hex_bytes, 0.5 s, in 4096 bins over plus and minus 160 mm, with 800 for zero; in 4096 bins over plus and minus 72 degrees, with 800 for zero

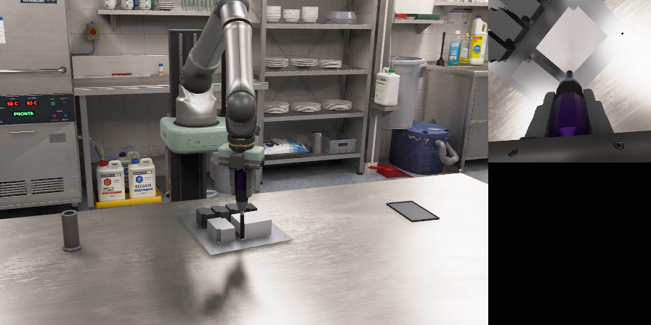R 1 447 1229, 2 100 5, 95 -1 -32, 31. Base. Camera 595, 0 29 96, 100 -2 0

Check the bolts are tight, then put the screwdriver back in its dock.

7EC8107F380280795FFFF800800800
